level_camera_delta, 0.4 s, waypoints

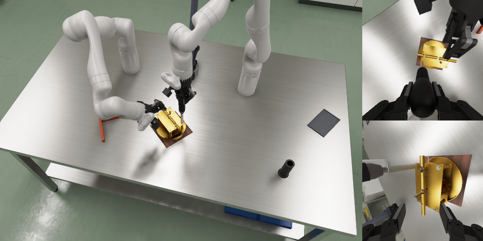R -113 1076 756, 50 75 44, -62 66 -41, 60. L -7 952 753, -2 100 -1, -71 -1 70, 34. Camera 1235, -1 83 56, 100 1 0

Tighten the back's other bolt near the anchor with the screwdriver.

R500500500 L500505500500500500490
